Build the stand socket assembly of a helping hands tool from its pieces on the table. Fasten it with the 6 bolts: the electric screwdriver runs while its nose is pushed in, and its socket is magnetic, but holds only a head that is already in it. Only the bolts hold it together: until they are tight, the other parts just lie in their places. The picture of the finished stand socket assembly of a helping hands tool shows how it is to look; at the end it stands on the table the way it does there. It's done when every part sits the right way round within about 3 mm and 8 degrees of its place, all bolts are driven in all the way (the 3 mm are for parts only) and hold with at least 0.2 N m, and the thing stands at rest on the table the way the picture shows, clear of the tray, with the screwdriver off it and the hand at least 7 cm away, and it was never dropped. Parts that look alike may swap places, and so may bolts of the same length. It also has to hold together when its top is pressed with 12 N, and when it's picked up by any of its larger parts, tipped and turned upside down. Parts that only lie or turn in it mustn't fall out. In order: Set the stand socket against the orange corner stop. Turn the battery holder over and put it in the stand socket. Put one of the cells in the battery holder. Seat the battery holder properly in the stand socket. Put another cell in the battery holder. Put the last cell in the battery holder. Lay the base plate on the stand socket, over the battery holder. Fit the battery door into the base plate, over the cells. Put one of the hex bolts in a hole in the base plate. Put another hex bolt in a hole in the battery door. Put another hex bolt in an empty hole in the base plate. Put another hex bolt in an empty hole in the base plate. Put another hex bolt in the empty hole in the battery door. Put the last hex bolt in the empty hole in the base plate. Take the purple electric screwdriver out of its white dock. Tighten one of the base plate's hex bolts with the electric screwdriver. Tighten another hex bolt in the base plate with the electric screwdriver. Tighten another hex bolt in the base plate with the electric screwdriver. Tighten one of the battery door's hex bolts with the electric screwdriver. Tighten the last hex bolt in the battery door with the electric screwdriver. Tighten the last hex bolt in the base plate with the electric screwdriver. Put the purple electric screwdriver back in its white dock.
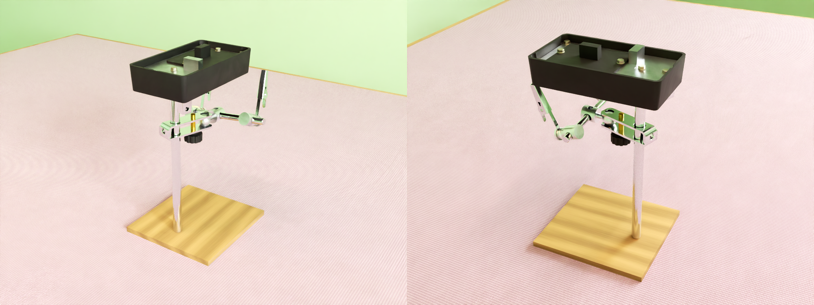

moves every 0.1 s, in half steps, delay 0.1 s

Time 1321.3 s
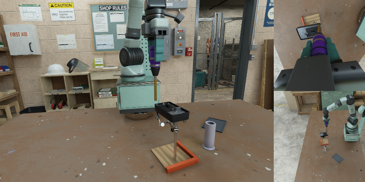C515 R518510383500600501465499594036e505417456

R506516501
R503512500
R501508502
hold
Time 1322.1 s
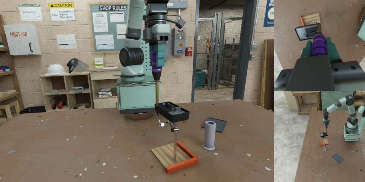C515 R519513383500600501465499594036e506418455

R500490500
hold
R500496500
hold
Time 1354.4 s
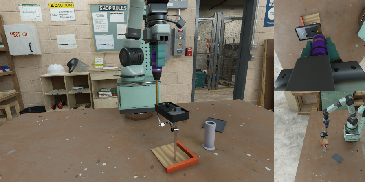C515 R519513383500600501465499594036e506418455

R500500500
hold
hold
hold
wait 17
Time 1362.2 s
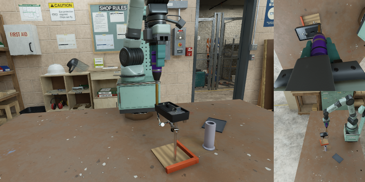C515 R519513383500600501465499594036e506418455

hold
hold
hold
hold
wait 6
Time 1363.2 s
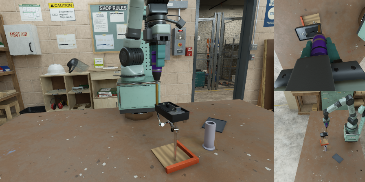C515 R519513383500600501465499594036e506418455

hold
hold
hold
hold
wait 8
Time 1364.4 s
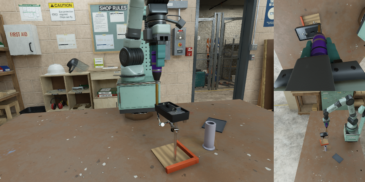C515 R519513383500600501465499594036e506418455

hold
hold
hold
hold
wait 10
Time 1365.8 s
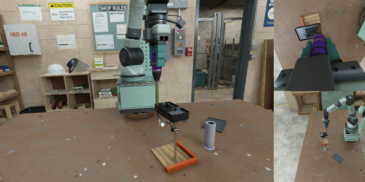C515 R519513383500600501465499594036e506418455

hold
hold
hold
hold
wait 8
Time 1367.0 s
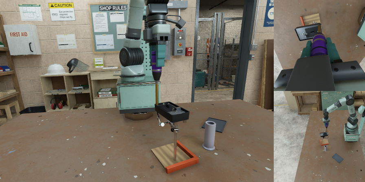C515 R519513383500600501465499594036e506418455

hold
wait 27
R500502500
R500506500
R500508500
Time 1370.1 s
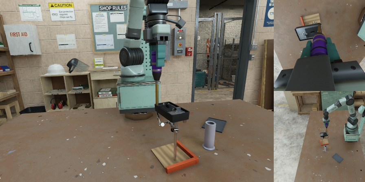C515 R519514383500600501465499594036e506418454

R500510500
hold
hold
R500506500
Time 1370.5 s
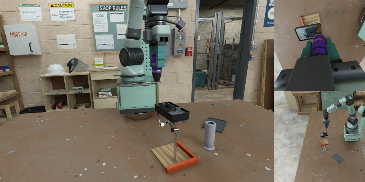C515 R519514383500600501465499594036e506418454

hold
R500508500
hold
hold
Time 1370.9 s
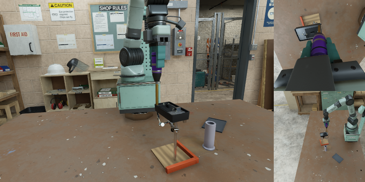C515 R519514383500600501465499594036e506418454

hold
R500508500
hold
R500508500
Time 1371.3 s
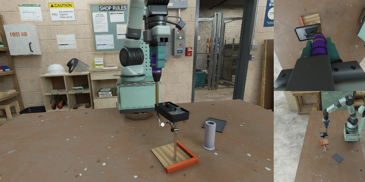C515 R519515383500600501465499594036e506418454

R500508500
hold
R500508500
hold
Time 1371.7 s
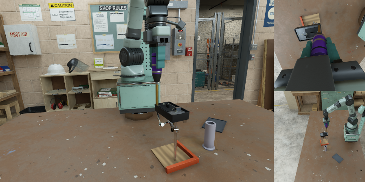C515 R519515383500600501465499594036e507418454

R500508500
R500510500
hold
hold
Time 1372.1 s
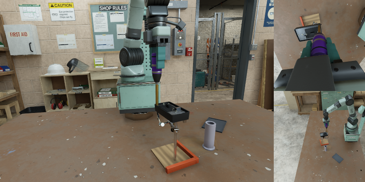C515 R519515383500600501465499594036e507418454

hold
hold
hold
hold
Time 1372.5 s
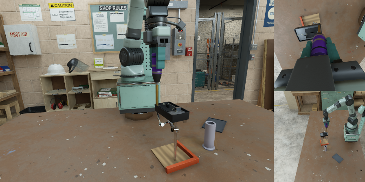C515 R519515383500600501465499594036e507418453

hold
R501510502
hold
hold
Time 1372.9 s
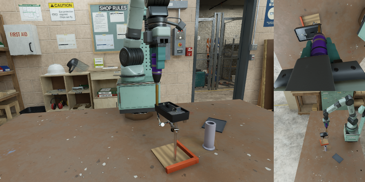C515 R519515383500600501465499594036e507418454

hold
R500510500
R500512500
hold
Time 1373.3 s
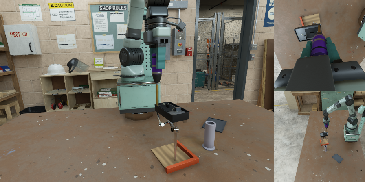C515 R519516383499600501464499593036e507418453

hold
hold
hold
hold
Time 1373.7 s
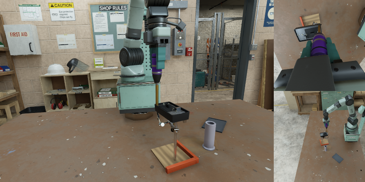C515 R519516383500600501465499594036e507418453

hold
hold
hold
hold
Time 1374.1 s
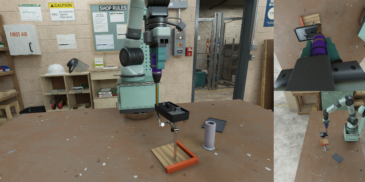C515 R519516383500600501465499594036e507418453

R500506500499498498500
R500498500499494498500
R500494500497492500500
R500494500
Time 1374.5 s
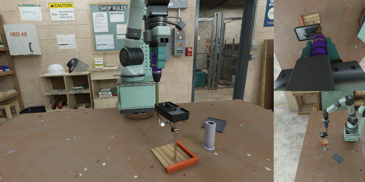C515 R519515383500600501462499592036e506418454

R500494500
R499490498
R500490500500500500500
hold
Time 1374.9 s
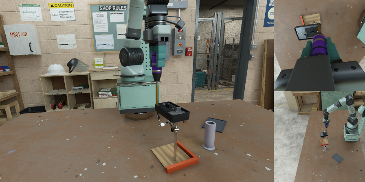C515 R519513383500600501461499592036e506418455

hold
hold
hold
hold
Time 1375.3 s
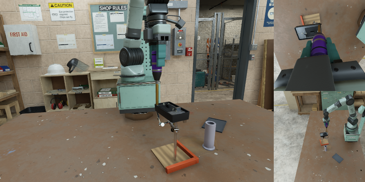C515 R519513383500600501461499592036e506418455

hold
hold
hold
hold
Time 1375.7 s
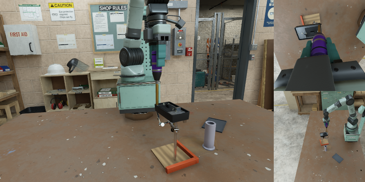C515 R519513383500600501461499592036e506418455

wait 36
R500494500
R500486500
R507478499500502500500
R514474502
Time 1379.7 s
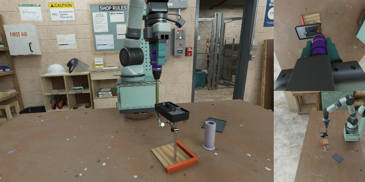C515 R520511383500600501462499592036e505417455

R520476502500504500500
R521480501500504500500
R517490499500504500500
R512500498500504500500
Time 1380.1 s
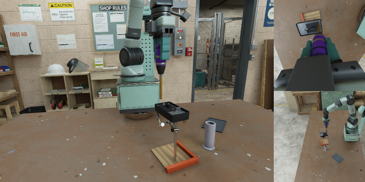C515 R523507383500600501464499593036e506417456

R507502499
hold
hold
hold
hold
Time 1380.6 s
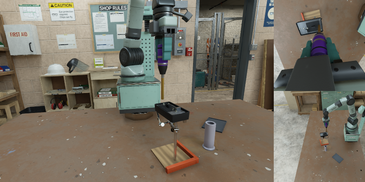C515 R525508383500600501465499594036e506417456

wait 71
R502500499
R504508499
R506514501
R506518501
R504516499
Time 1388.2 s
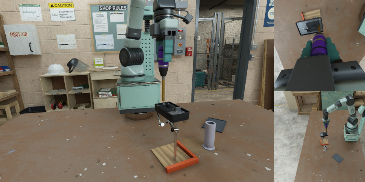C515 R525511383500600501465499594036e507418455

R502512499
R500506500
R503504503
R504500505
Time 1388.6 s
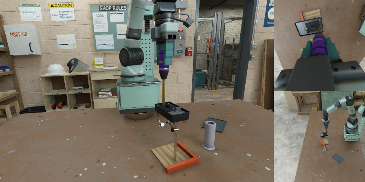C515 R526513383500600501465499594036e508418454

hold
R501498502
R503498503
hold
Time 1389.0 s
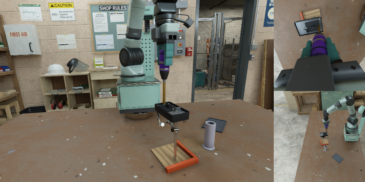C515 R526513384500600501465499594036e508418455

hold
hold
R497500500
hold
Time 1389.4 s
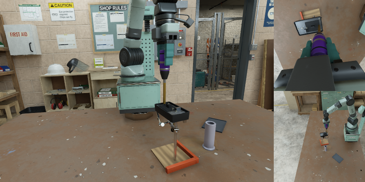C515 R526513384500600501465499594036e508418455

hold
R499500498
hold
hold
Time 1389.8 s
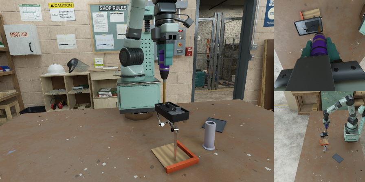C515 R526513384500600501465499594036e508418455

hold
hold
hold
hold
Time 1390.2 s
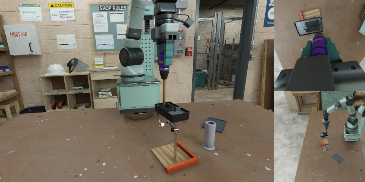C515 R526513384500600501465499594036e508418455

hold
hold
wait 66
R500504500
R500508500
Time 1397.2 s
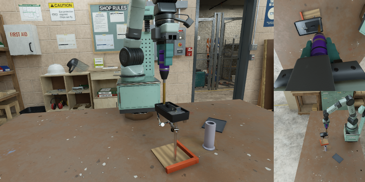C515 R526513384500600501465499594036e508418455

R500510500
R500510500
hold
R499508498
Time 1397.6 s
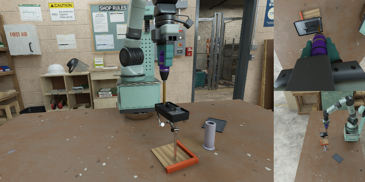C515 R526514384500600501465499594036e508418454

hold
R497508500
hold
R498508501
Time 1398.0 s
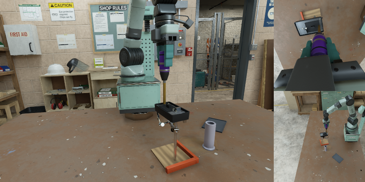C515 R526514383500600500465500594036e508418454

hold
R498510501
hold
hold
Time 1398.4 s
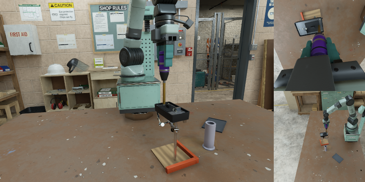C515 R526514383500600500465500594036e508418454

R501512502
hold
hold
R497512503
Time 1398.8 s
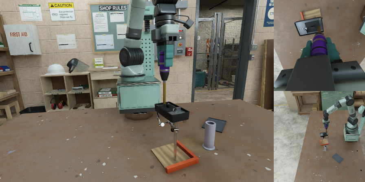C515 R526514383500600500465500594036e508418454

hold
R498514501
hold
hold
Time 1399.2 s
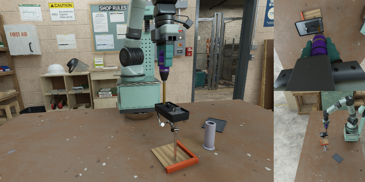C515 R526514383500600500465500594036e508418454

R500516503
hold
hold
hold
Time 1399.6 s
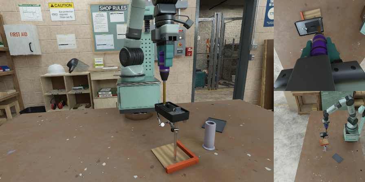C515 R526514383500600500465500594036e508418454

R500518503
hold
hold
hold
